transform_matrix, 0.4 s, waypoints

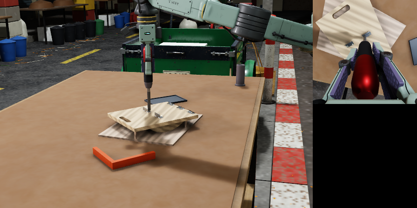R 806 152 195, 0 0 -100, 31 -95 0, 29. Base. Camera 386 1511 483, 27 -92 -28, -96 -27 -2
matrix: 0.950 0.311 -0.005 0.806 0.311 -0.950 -0.001 0.152 -0.005 -0.001 -1.000 0.195; gripper: 0.029
base: 0.000 0.000 0.000

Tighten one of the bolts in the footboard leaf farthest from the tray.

matrix: 0.950 0.311 -0.006 0.807 0.311 -0.950 -0.002 0.152 -0.006 0.000 -1.000 0.200; gripper: 0.015
